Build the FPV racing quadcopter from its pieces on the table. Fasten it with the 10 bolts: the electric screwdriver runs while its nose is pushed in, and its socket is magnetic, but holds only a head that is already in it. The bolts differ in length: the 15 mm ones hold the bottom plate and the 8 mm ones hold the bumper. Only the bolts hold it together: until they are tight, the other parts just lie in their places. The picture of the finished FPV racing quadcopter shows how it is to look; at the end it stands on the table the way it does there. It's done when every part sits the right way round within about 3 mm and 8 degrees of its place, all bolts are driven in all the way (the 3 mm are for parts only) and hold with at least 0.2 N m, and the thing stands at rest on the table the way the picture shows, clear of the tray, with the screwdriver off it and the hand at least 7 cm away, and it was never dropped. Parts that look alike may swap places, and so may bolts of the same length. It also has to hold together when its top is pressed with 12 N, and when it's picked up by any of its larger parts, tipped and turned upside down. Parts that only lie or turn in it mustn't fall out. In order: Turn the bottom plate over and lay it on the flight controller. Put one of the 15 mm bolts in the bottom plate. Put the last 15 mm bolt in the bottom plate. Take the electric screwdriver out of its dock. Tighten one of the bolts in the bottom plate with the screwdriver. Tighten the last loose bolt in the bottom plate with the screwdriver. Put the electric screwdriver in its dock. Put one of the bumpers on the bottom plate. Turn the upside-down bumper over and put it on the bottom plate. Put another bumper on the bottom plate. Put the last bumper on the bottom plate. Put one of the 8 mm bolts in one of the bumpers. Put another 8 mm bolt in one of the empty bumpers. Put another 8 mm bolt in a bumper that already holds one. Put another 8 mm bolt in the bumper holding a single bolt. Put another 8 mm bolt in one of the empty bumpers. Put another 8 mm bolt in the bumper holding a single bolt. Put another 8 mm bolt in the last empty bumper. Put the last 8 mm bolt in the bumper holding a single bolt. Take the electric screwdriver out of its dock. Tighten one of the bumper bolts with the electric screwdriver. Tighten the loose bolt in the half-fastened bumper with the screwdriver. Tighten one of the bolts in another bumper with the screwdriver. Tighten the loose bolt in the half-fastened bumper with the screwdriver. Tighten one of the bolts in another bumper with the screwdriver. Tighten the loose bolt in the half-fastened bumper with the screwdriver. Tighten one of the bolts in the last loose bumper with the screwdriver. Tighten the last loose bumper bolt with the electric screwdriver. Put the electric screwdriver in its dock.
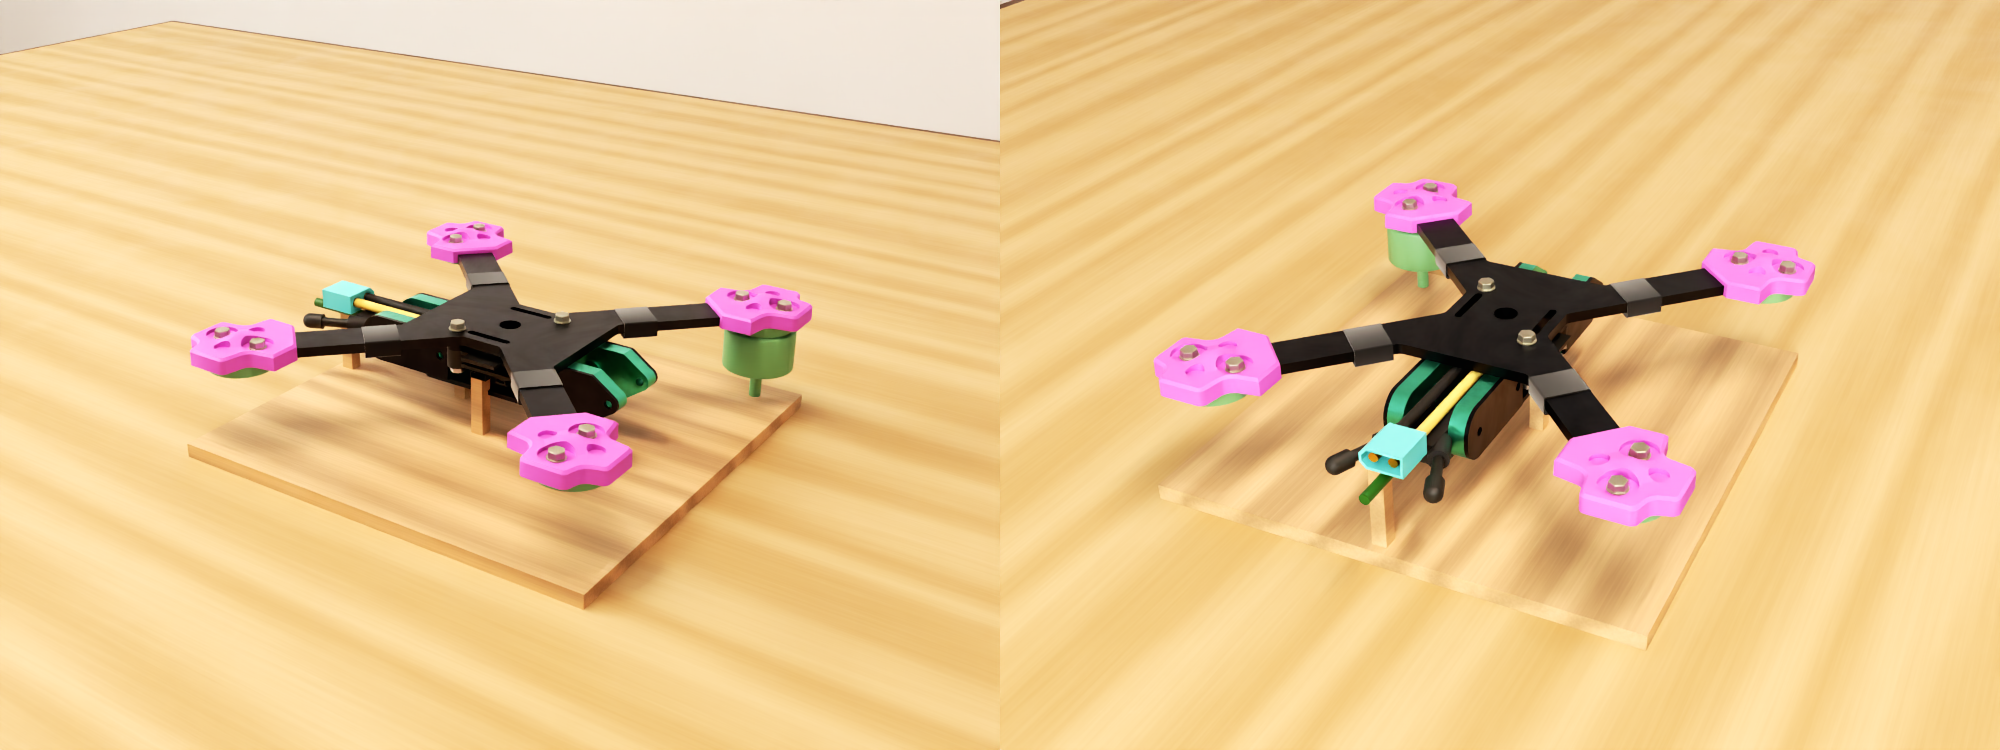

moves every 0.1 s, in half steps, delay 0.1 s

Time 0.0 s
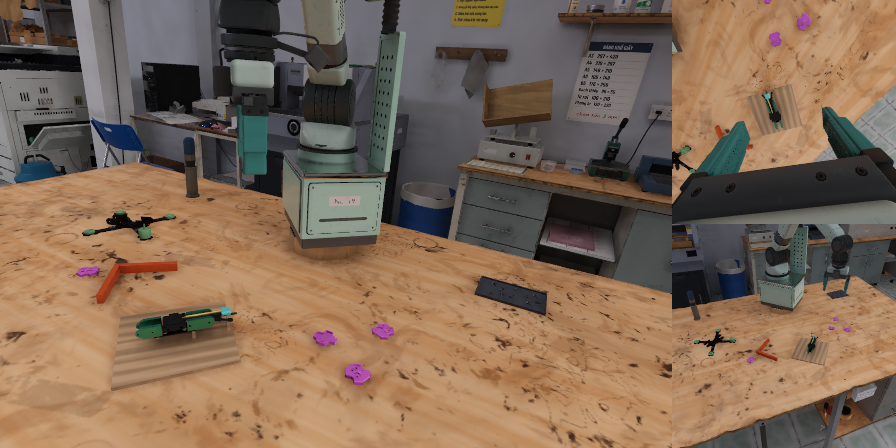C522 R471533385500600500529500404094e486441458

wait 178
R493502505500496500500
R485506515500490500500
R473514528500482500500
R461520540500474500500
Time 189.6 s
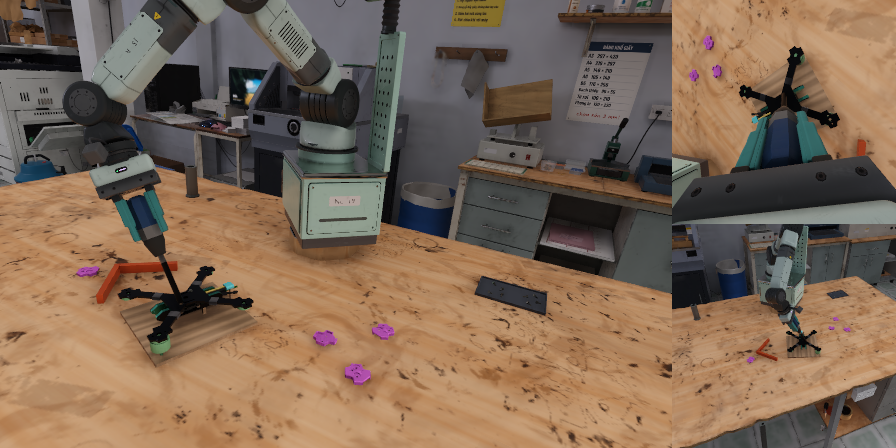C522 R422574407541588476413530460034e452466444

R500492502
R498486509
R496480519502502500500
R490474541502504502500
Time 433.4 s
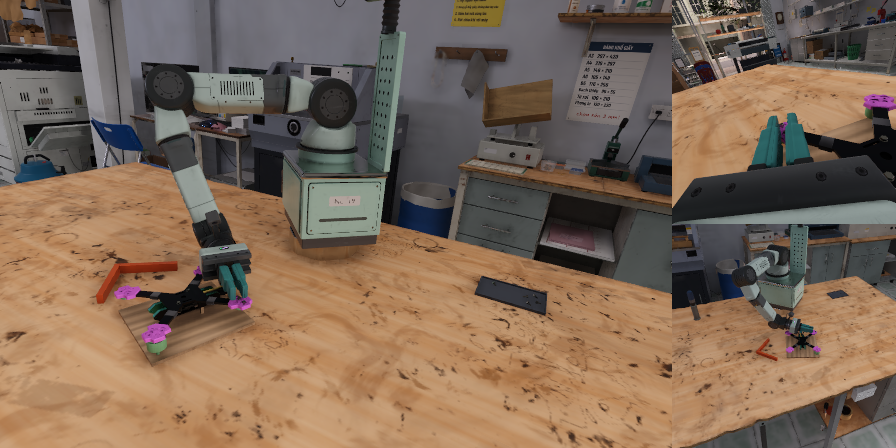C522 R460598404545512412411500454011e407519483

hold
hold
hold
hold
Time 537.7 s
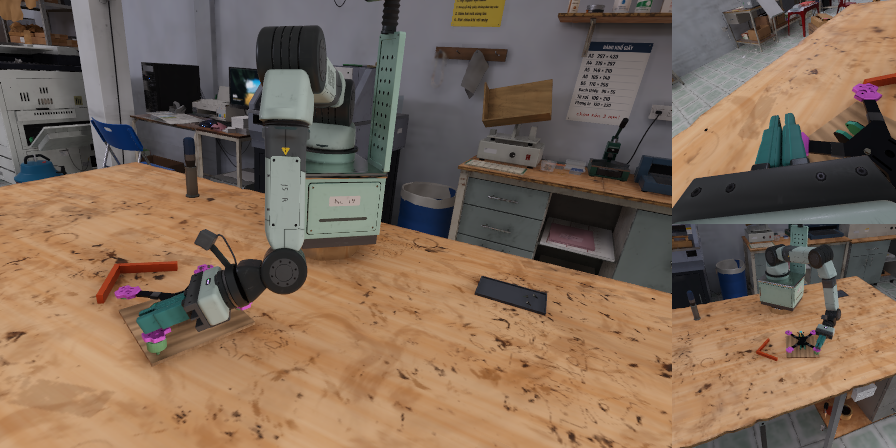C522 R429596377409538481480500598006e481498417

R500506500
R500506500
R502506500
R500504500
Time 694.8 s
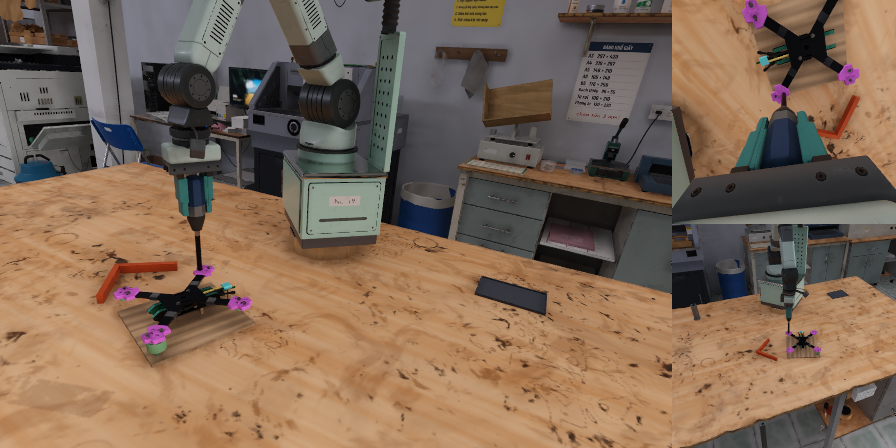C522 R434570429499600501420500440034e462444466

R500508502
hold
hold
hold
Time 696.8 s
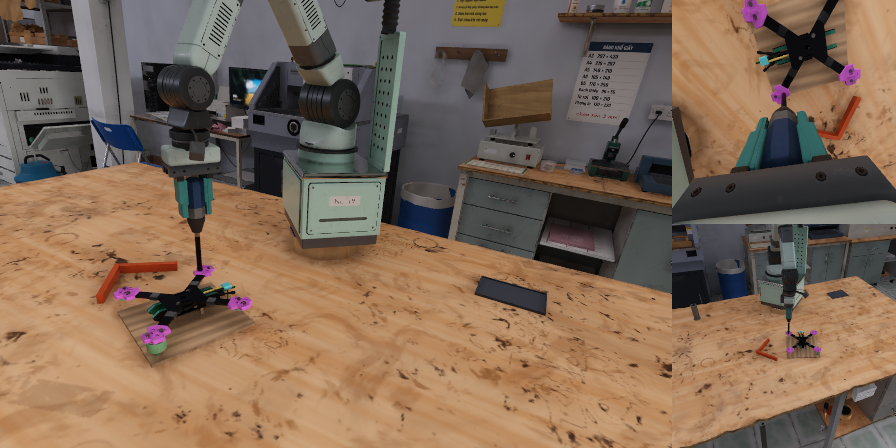C522 R434571429500600501420500440034e462444465

hold
hold
hold
hold
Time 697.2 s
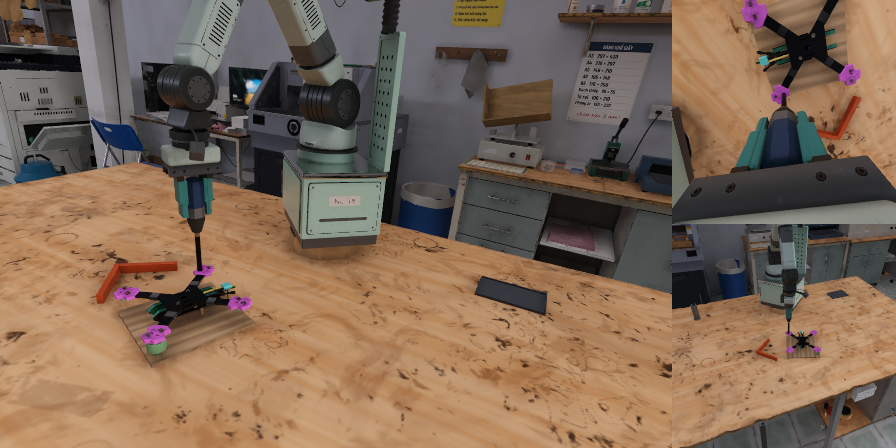C522 R434571429500600501420500440034e462444465

hold
hold
hold
hold
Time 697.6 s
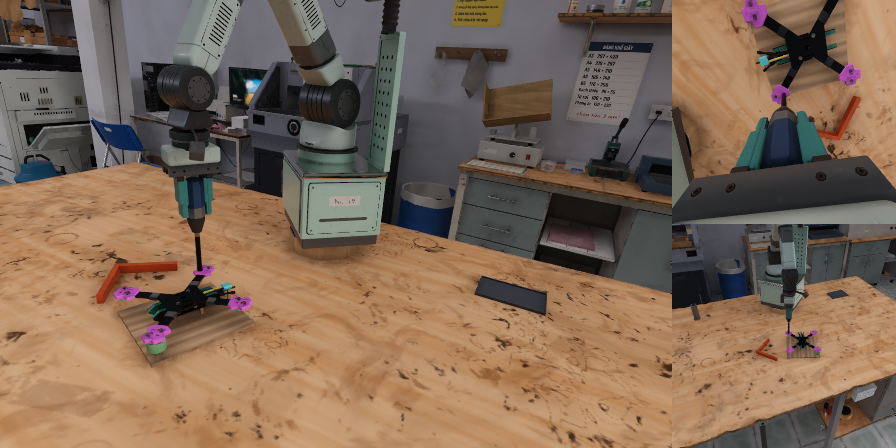C522 R434571429500600501420500440034e462444465

hold
hold
hold
hold
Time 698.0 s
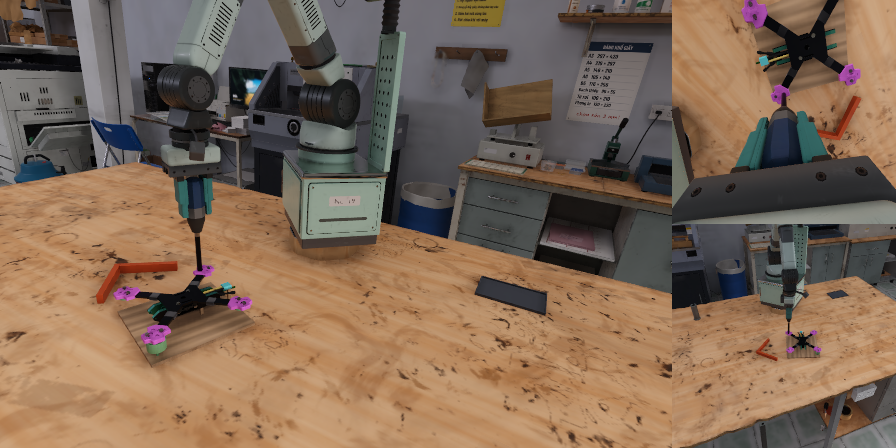C522 R434571429500600501420500440034e462444465

hold
hold
hold
hold
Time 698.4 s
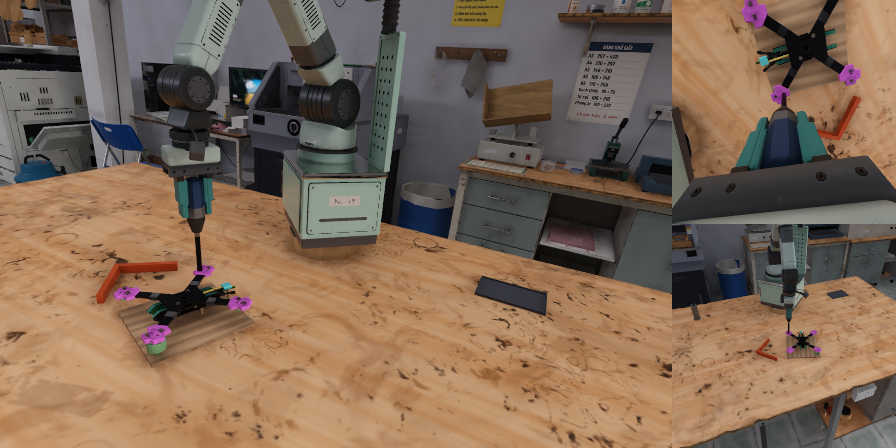C522 R434571429500600501420500440034e462444465

hold
hold
hold
hold
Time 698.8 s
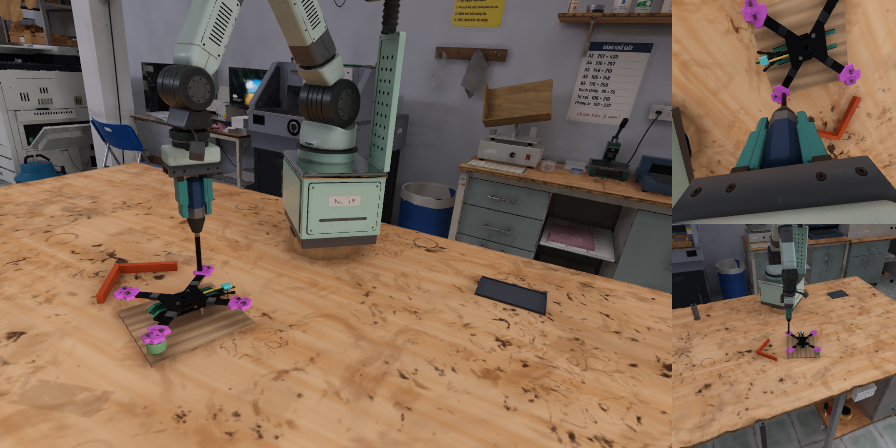C522 R434571429500600501420500440034e462444465

hold
hold
hold
hold
hold
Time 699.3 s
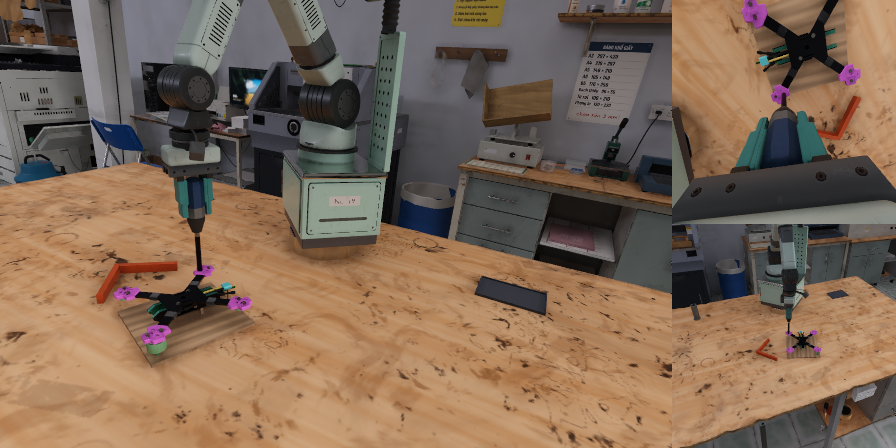C522 R434571429500600501420500440034e462444465

hold
hold
hold
hold
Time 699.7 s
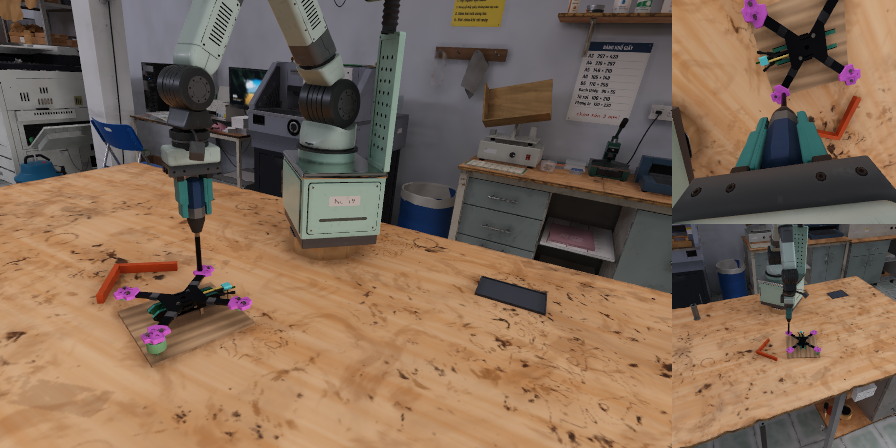C522 R434571429500600501420500440034e462444465

hold
hold
hold
R504506497503500504500
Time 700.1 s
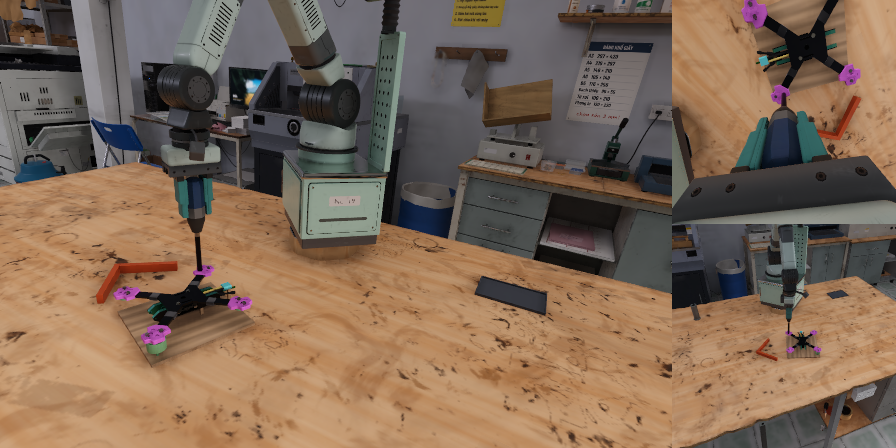C522 R434571429500600501420500440034e462444465

R509504494506500509500
R516504489511500514500
R519506484516500519500
R523506481518500521500
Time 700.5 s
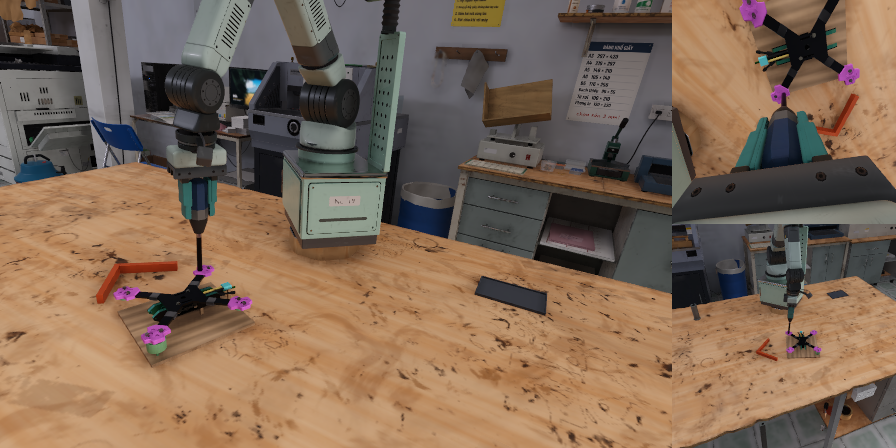C522 R437571427490599508420497440034e470445459

R525506481518500521500
R525510483516500521500
R525512483517500523500
R523512481516500521500
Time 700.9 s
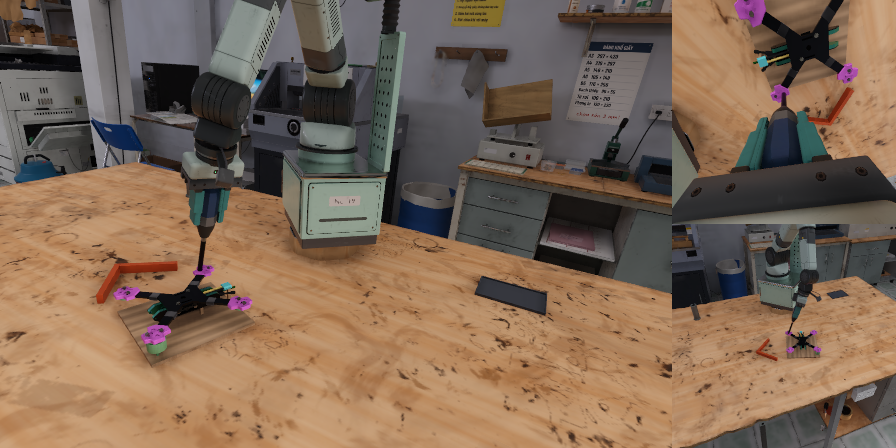C522 R442572423474594521421492439034e484449448

R523512481516500521500
R518510486514500518500e538528464
R513506491509500513500
R505500495
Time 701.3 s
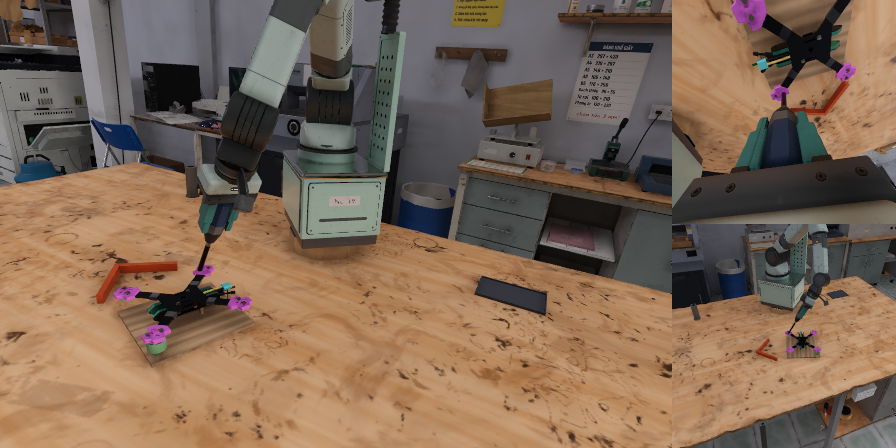C522 R446574420462587530422488438034e493454441

R502496498502500502500
R500490500
R502486498500500500500
R507478493495500495500
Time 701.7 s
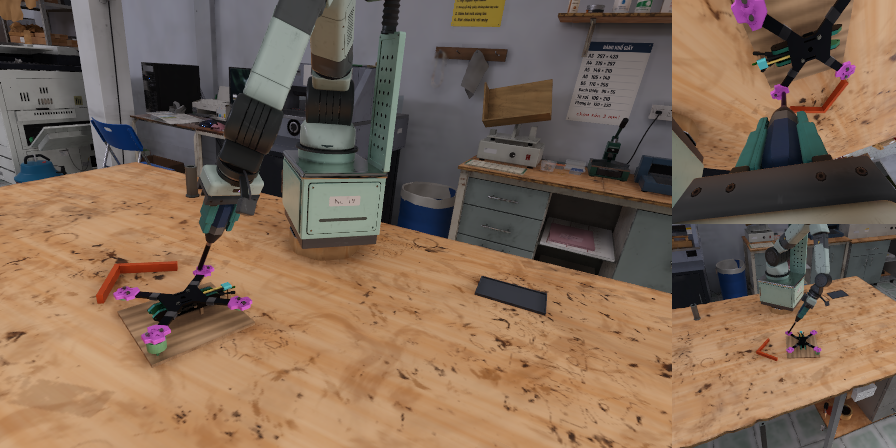C522 R446572420462587531422488438034e494454441

R515472485489500488500
R522470477484500481500
R527472472481500475500
R529478470478500472500
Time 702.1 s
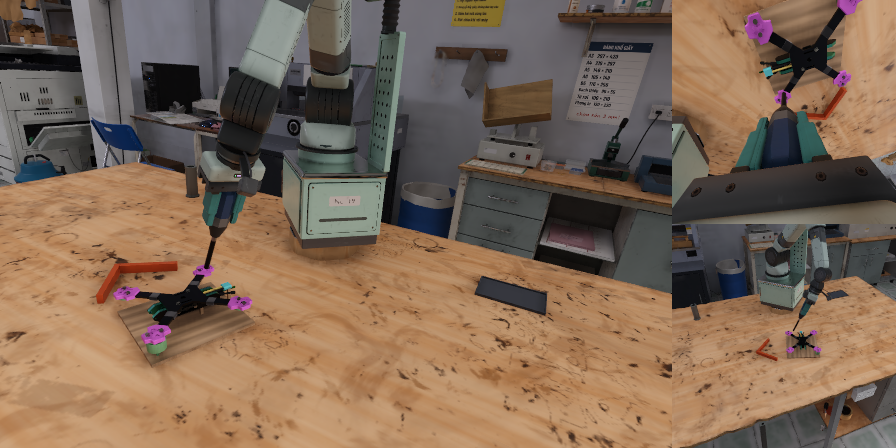C522 R450567416473594522421491439034e489448449

R526484468478500472500
R526492468478500472500
R526498468478500474500
R522502475482500479500
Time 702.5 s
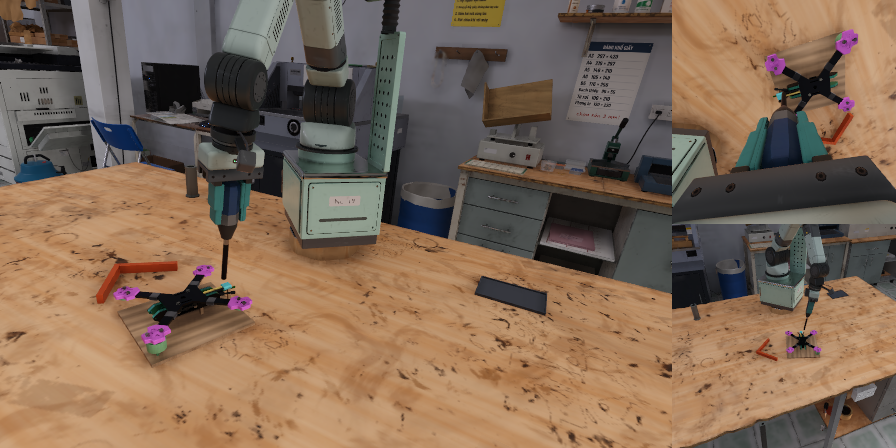C522 R456565409492599507420498440034e481444455

R515504485487500484500
R509502492
hold
R502498500
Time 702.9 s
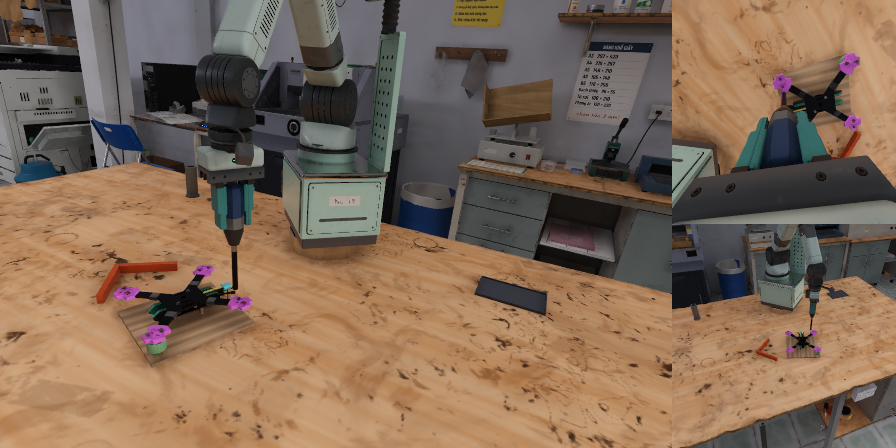C522 R458566407499600501420500440034e478444456

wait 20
R501498496
R508500488507500505500
R518504476515500511500
R527510464524500516500
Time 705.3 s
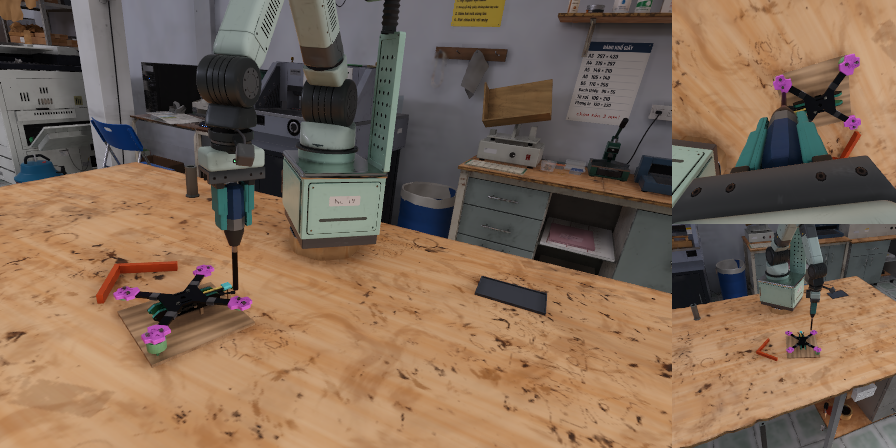C522 R459566405497600504420500440034e481446452

R531514459526500519500
R527514464524500518500
R519512474517500513500
R507510486
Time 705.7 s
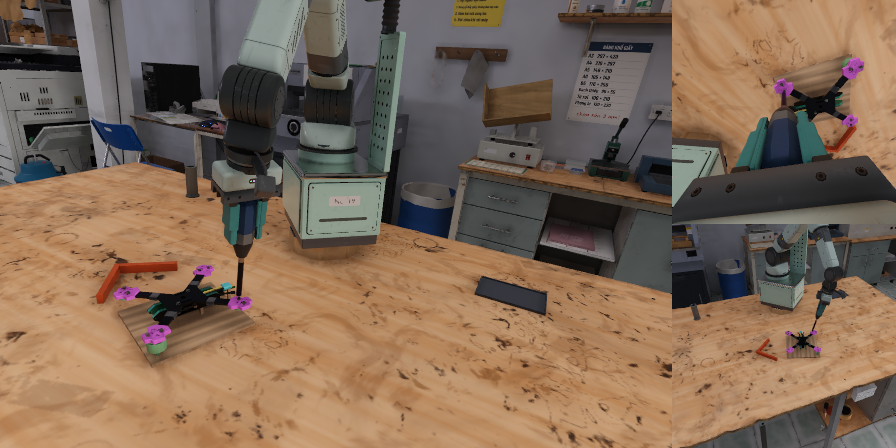C522 R465569398485597521420500440034e490455441

R499508496
R498508500500500500500
R500510502
hold
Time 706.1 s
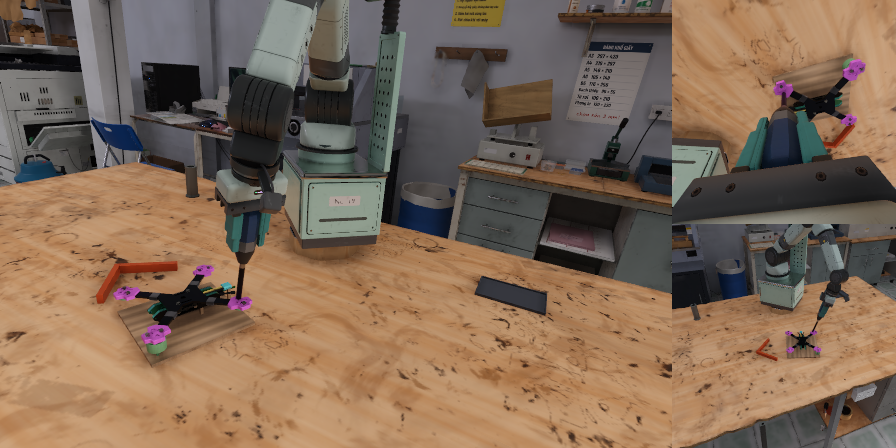C522 R465571397483596523420500440034e490456439

R499504504498500498500
R495502507493500495500
R490500512488500492500
R485498517484500489500
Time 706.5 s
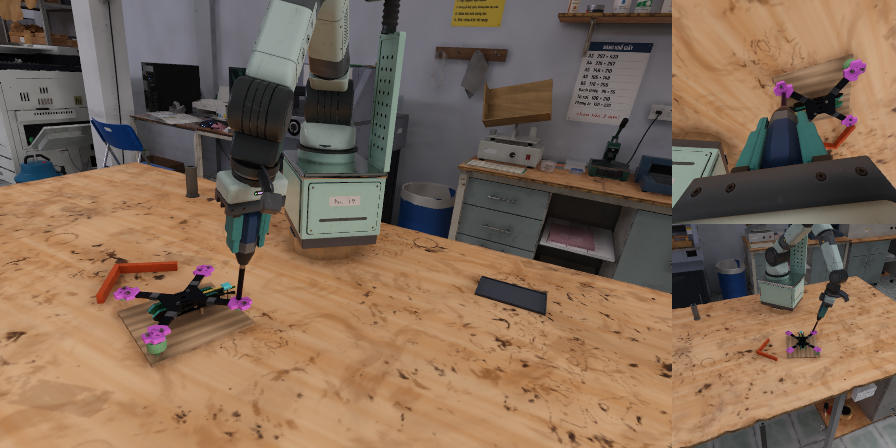C522 R464571398485597521420500440034e488454441

R482498522479500486500
R480500522479500486500
R482502522479500488500
R485502517482500489500
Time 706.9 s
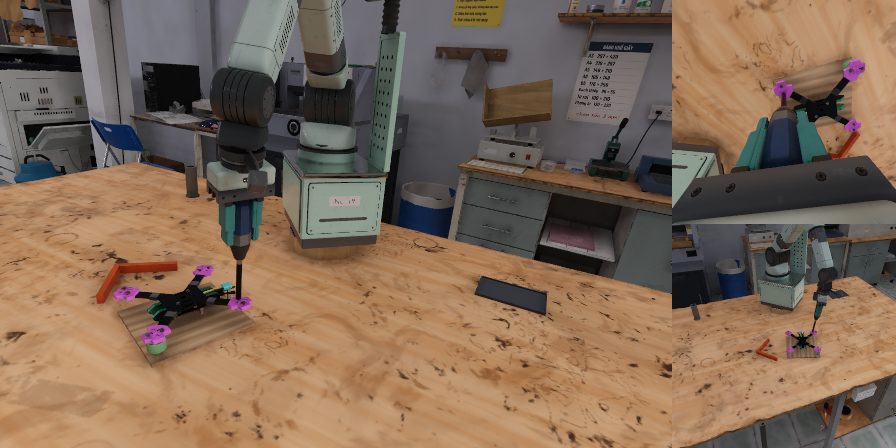C522 R461570402495600508420501440034e480448449

R490502512489500494500
R497504505493500497500
hold
hold
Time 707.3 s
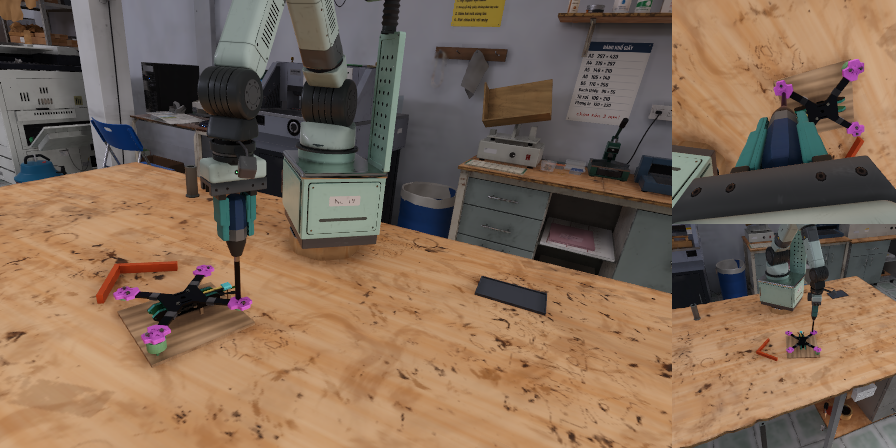C522 R460570405500600501420500440034e477447452

hold
hold
hold
hold
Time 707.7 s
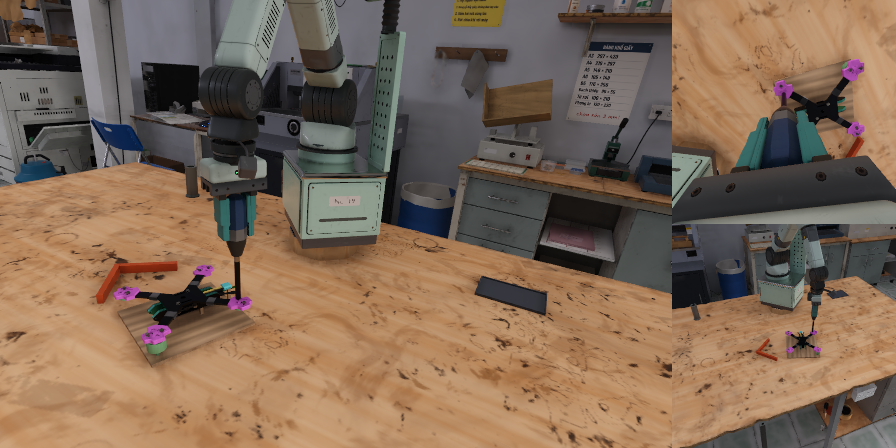C522 R460570405499600501420500440034e477447452

hold
hold
hold
hold
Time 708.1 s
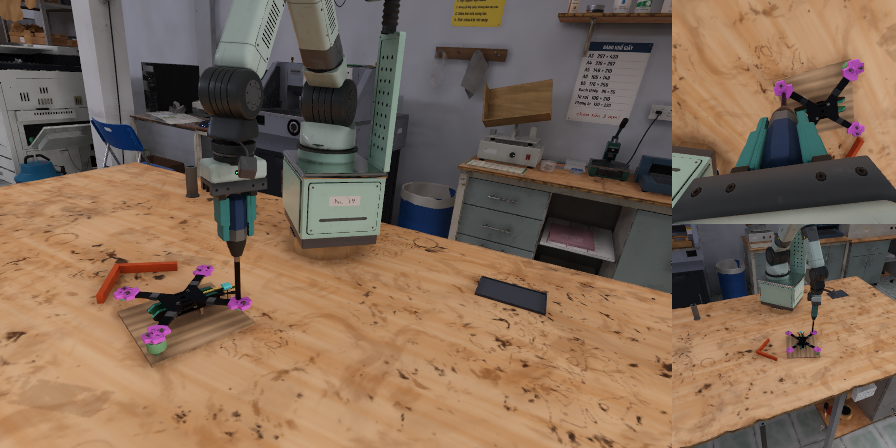C522 R460570405499600501420500440034e477447452

hold
R500504500
R500506500
hold
